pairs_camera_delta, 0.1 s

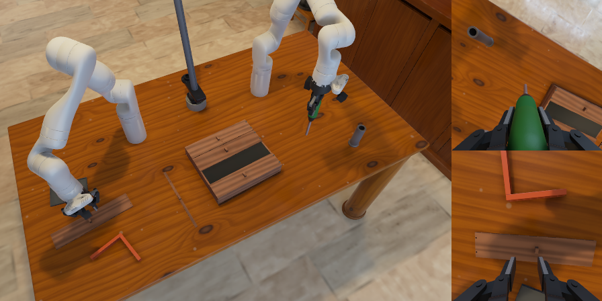R -501 216 1193, 4 56 83, -78 53 -32, 35. L 331 -162 1228, 1 58 82, -54 69 -48, 38. Camera 1966, 1 -58 -82

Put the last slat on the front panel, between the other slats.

R: position x=-23 y=+1 z=+0 rotation rx=-1.0 ry=+0.0 rz=+4.3 grip=-4 | L: position x=+0 y=-1 z=-1 grip=-38
